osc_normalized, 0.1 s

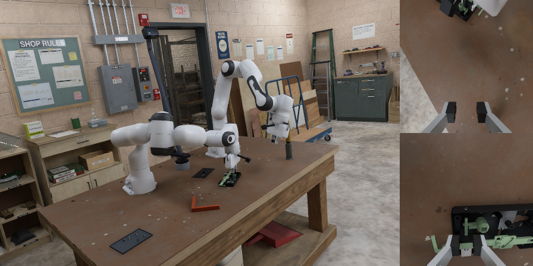R 417 53 38, 3 -8 -100, 41 -91 9, 18. L 560 286 170, -20 -34 -92, -87 50 0, 28. Camera 1510 -1163 643, -73 66 -21, 69 72 -13

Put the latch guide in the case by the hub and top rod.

[0.001, -0.001, 0.000, 0.030, 0.015, 0.001, 0.67, 0.000, 0.000, 0.000, 0.000, 0.000, 0.000, 0.29]
